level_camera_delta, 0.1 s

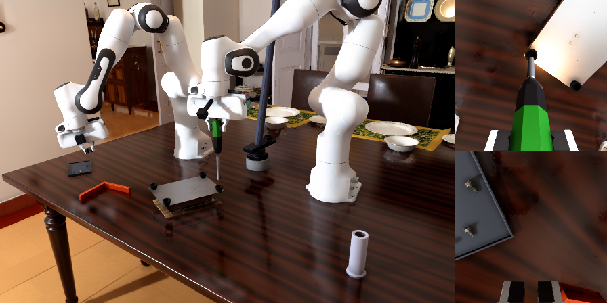R -599 528 1491, 22 98 1, 97 -22 5, 10. L -43 350 1182, -1 100 -2, -90 0 43, 28. Camera 632, -1 35 94, 100 2 0

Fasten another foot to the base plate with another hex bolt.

R472509499496475515501 L500499500500500500472
